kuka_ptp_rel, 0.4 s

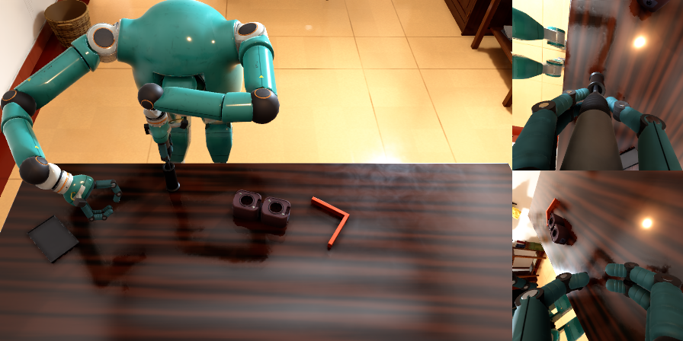R joints 75 63 -47 84 -63 72 -96, 551 -150 910, -4 70 -71, 57 -57 -59, 20, tips 0 -19 130, 12 18 131, -12 18 131. L joints 110 35 -72 111 -85 92 110, 367 -27 929, 0 2 -100, 99 17 0, 23, tips 0 19 145, 12 -20 147, -12 -23 147. Torso joints 426. Base. Camera 1255 255 1935, -64 0 -77, -1 100 1

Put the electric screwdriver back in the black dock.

R: GRIP(20.3)
L: PTP_REL {A1 -2.64, A2 -0.73, A3 -2.39, A4 0.29, A5 -3.60, A6 -2.01, A7 0.18}
L: GRIP(8.3)
